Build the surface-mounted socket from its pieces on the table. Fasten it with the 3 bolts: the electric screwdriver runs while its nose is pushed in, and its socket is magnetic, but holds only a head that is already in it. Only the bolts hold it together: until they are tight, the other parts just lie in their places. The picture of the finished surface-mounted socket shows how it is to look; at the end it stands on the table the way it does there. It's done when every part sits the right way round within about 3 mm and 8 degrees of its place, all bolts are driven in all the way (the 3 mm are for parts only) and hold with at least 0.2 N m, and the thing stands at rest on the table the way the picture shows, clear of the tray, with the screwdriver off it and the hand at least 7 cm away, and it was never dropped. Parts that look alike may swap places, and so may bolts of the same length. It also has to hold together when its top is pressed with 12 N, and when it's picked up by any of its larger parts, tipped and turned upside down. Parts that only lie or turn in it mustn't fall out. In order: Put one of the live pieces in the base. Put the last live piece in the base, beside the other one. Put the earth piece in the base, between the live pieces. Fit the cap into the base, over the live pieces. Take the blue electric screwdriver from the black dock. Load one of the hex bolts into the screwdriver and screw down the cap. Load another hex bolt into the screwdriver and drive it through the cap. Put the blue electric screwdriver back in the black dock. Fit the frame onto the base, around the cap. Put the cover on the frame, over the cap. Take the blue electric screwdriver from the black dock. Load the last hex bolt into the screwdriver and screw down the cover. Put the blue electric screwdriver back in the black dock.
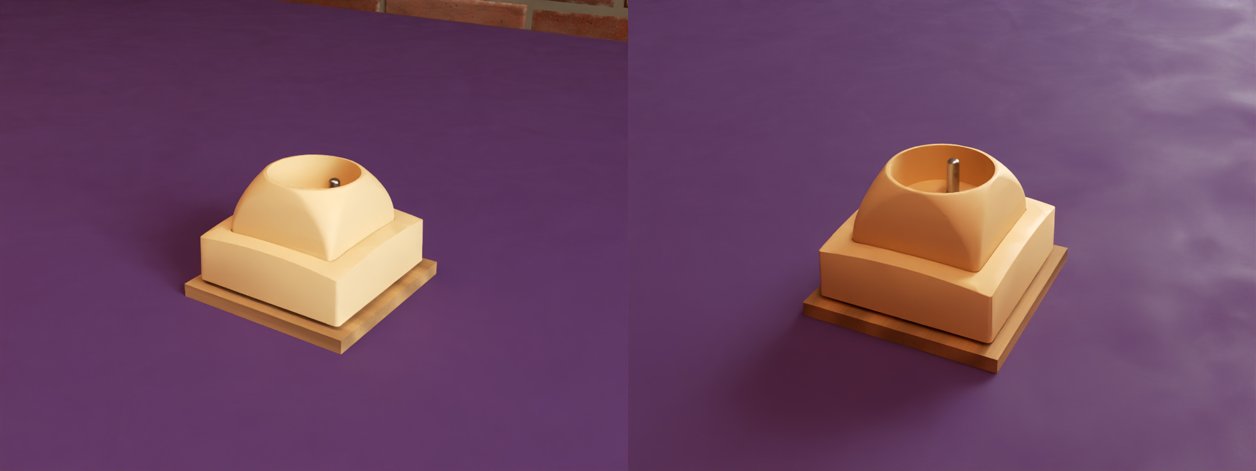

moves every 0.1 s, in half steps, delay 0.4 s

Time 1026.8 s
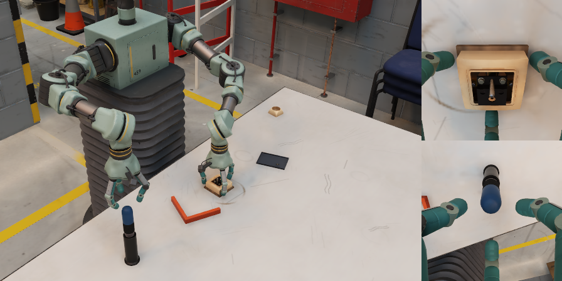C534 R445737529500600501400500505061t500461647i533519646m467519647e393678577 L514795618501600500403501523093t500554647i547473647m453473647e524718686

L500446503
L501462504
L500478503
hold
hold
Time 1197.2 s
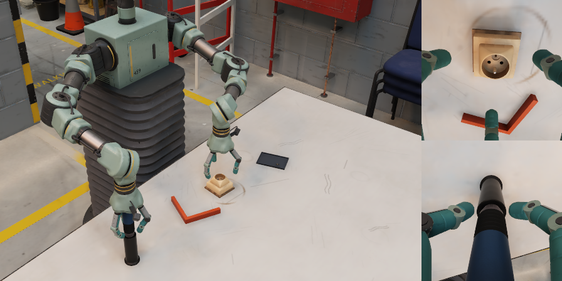C534 R446767529500600499400500506045t500469647i526515646m474515646e393693574 L514778618498600500598501480100t500558647i550471647m450471647e527716688

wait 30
R501498504497500500500
R501500504
R501500504496500501500
R501500504
R499500506
R499500506
R498500504
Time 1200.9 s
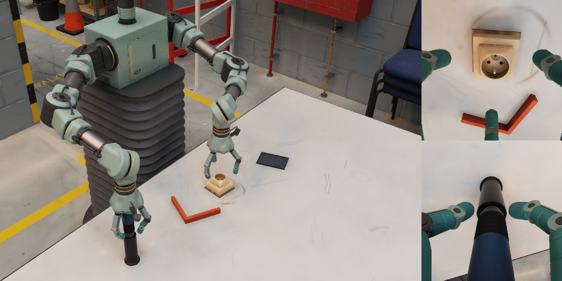C534 R446768528500600498400500505045t500469647i526515646m474515646e393693574 L514778618498600500598501480100t500558647i550471647m450471647e527716688

R500500503
R500500503
Rt500503500i498499500m502499500
Rt500511500i491495500m509495500
Rt500503499i497498499m504498499
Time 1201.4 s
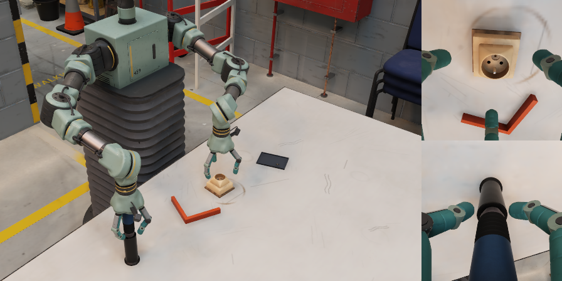C534 R446769529499600497400499506045t500469647i526515646m474515646e393693574 L514778618498600500598501480100t500558647i550471647m450471647e527716688

Rt500506498i492495497m508495497
Rt500509497i487493495m513493495
Rt500511497
Rt500508498
R500498503
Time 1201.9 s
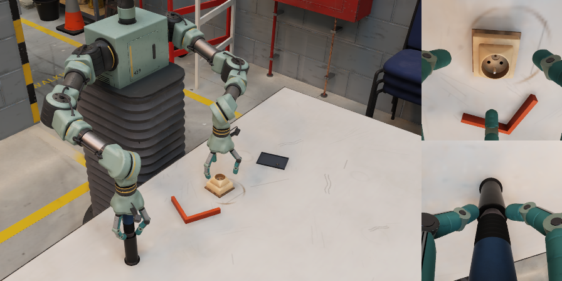C534 R446769528499600497400499506033t500476646i521512646m479512646e393693574 L514778618498600500598501480100t500558647i550471647m450471647e527716688

Ri490494495m511494495
R500500503
hold
hold
Ri490495496
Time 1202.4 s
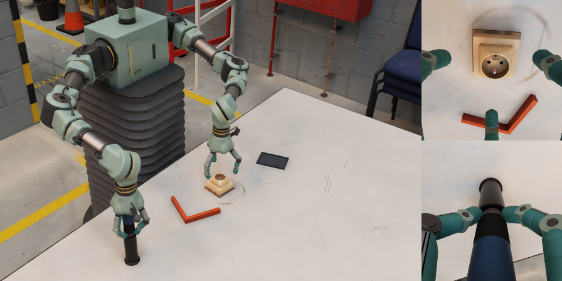C534 R446769528499600497400499506026t500480645i518510645m481511646e393693574 L514778618498600500598501480100t500558647i550471647m450471647e527716688

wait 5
Re504526499
Rt500508497i488494495m513493494
Rt500515493i479489488m522488488
Rt500519490i474486483m527485483
hold
R498498504500500500500
Ri475486484
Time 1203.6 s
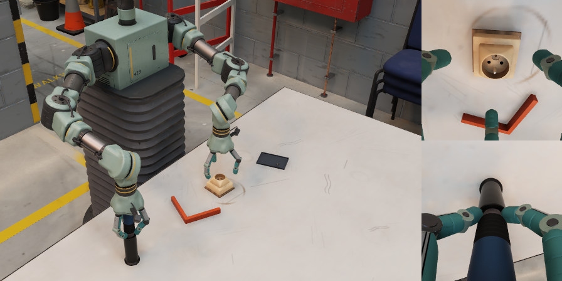C534 R446770528499600497400500506025t500480645i518510645m481511645e393696574 L513779618498600500598502480100t500558647i550471647m450471647e527717688

hold
R500498503
hold
hold
Rm527486483
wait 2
R500492503
R498482504
R498462504
R499440506i474487484
R501418507
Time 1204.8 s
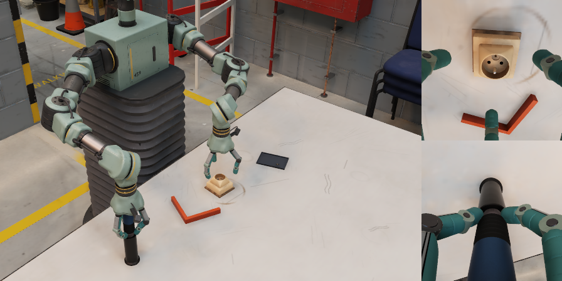C534 R446770528499600497400499506024t500481645i517510645m482511645e393696574 L514778618498600500598501480100t500558647i550471647m450471647e527717688

R501410507
R502404506
R501406504
R501408504
R499416506
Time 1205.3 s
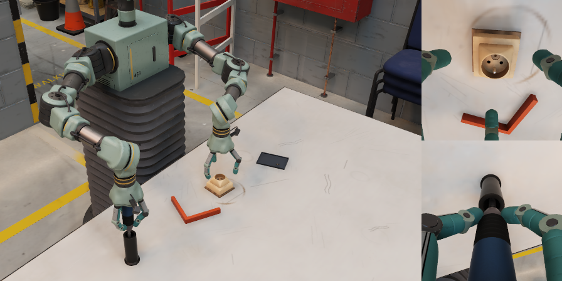C534 R446760529499600497400500505024t500481645i517510645m482511645e391692575 L514778618498600500598501480100t500558647i550471647m450471647e527717688

R501430507
R501448507
R501468504
hold
R500490503m527486482
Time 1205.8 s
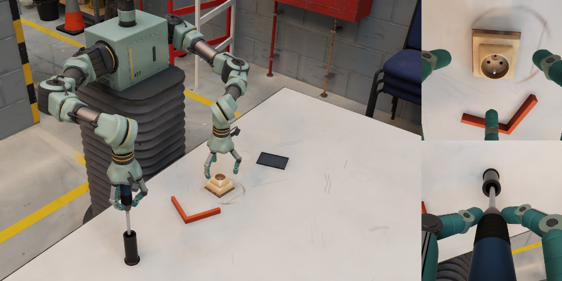C534 R446741529500600497400500506024t500481645i517510645m482511645e391683576 L514778618498600500598501480100t500558647i550471647m450471647e527717688

hold
R499494506
hold
hold
hold
hold
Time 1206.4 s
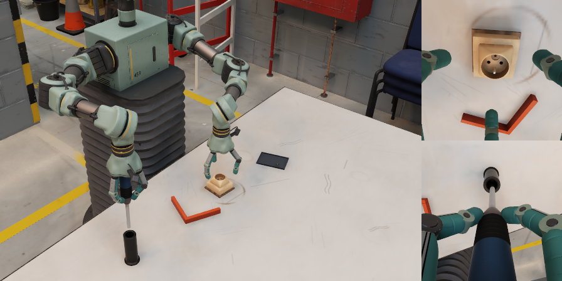C534 R446736529499600497400499506024t500481645i517510645m482511645e392680577 L514778618498600500598502480100t500558647i550471647m450471647e527717688

hold
Ri474488484
hold
hold
Rt500517491
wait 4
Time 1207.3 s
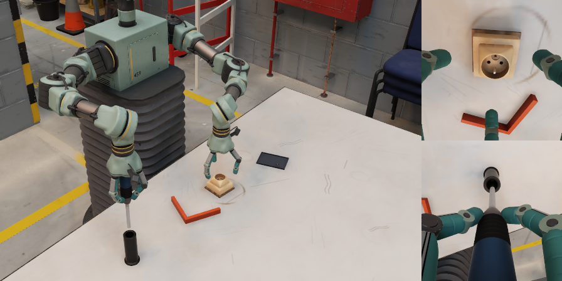C534 R446736529499600497400499506024t500481645i517510645m482511645e392680577 L514778618498600500598501480100t500558647i550471647m450471647e527717688

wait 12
Rm528486482
hold
hold
Ri473488484
hold
hold
hold
hold
hold
hold
hold
hold
hold
hold
Ri473488483
hold
hold
hold
hold
Rm528486481
hold
hold
hold
hold
hold
Rt500517492
hold
hold
hold
hold
hold
hold
hold
hold
hold
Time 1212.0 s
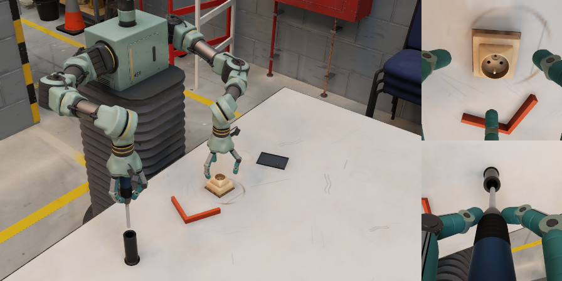C534 R446736529499600497400499506024t500481645i517511645m482511645e392680577 L514778618498600500598501480100t500558647i550471647m450471647e527717688

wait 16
Rt499516492
Rt499516492 Lt500501500i501499500m499500500
Rt499516492 Lt500507501i506497501m494497501
Lt500512502i513492501m487493501
Lt500521500i518490500m482490500
Rt499516492 Lt500515500i516491499m484491499
Rt499516492m529486481 Lt500511498
Rt499516492 Lt500506498
Rt499516492 Lt500503499
Rt499516492
Rt499516492
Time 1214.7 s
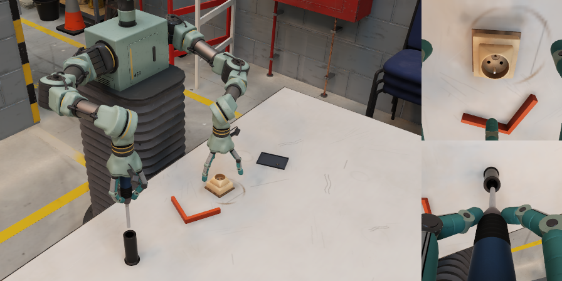C534 R446736529499600497400499506024t500481645i517511645m482511645e392680577 L514778618498600500598501480142t500579648i569460647m431460647e527717688

Rt499516492
Rt499516492
Rt499516492
Rt499516492
Rt499516492
Rt499516492
Rt499516492
Rt499516492
Rt499516492
Rt499516492
Rt499516492
Rt499516492
Rt499516492
Rt499516492m529486480
Rt499516492
Rt499516492
Rt499516492
Rt499516492
Rt499516492
Rt499516492
Rt499516492
Rt499516492m529485480
Rt499516492
Rt499516492
Rt499516492
Rt499516492
Rt499516492
Rt499516492
Rt499516492
Rt499516492 L501498504500504500500t500497501i497501501m503501501
Rt499516492 L506498508500512500500t500492503i489506504m511506504
Rt499516492 L515498513500528500500t500485504i481511505m519511505
Rt499516492 L526498520499548498500t500478504i471517505m529517505
Rt499516492 L535500526497566500500t500482503i476514503m524514503
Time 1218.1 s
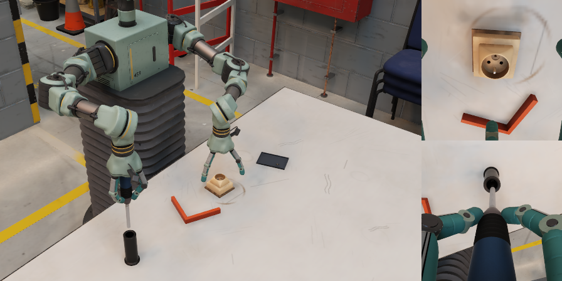C534 R446736529499600497400499506024t500481645i517511645m482511645e392680577 L514778618498600500598501480142t500582647i572459647m429459647e527717688

Rt499516492 L543502529497578500500t500482500i476514499m524514499
Rt499516492 L546502533500586500500t500492499i490506498m510506498
Rt499516492 L549500533500590500500t500488497i488507495m512507495
Rt499516492 L550500535500592500500t500508496i516491495m484491495
Rt499516492 L552500533497592500500t500509496i519489496m481489496
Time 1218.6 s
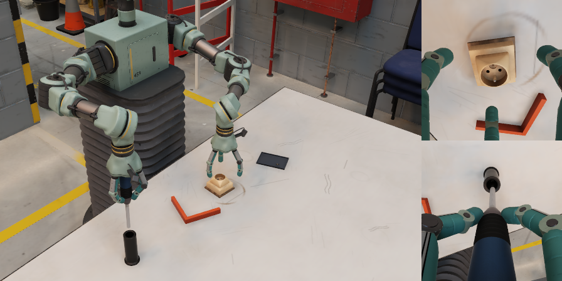C534 R446736529499600497400499506024t500481645i517511645m482511645e392680577 L518779621499600500589501455094t500561651i545474653m455474653e530715691

Rt499516492 L550500535497592500500t500505498i514492498m486491498
Rt499516492 L550502535499592498500t500498499
Rt499516492 L547500534500594500500t500494499i497502499m503502499
Rt499516492 L547500534500594500500t500495500i496502500m503502500
Rt499516492 L547500534500592500500t500490500i491505499m509505500e514496522
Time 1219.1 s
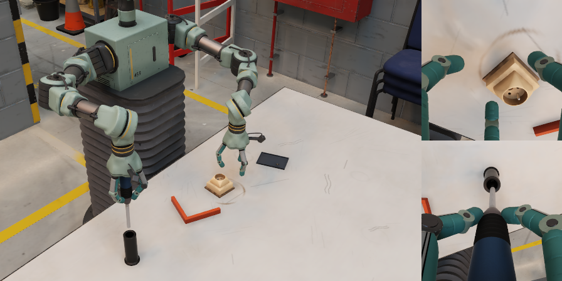C534 R446736529499600497400499506024t500481645i517511645m482511645e392680577 L528780627499600500541501409087t500556648i542476648m458476648e536711697

Rt499516492 L549502533499592498500t500495500i493503500m506504500
Rt499516492 L549502533499592498500t500489499i485508498m515509498
Rt499516492 L550500535499592498500t500480496i475514494m525515493
Rt499516492 L550500535500592500500t500479496i476514493m524514493
Rt499516492 L550502535500592500500t500479493i477513489m523513489
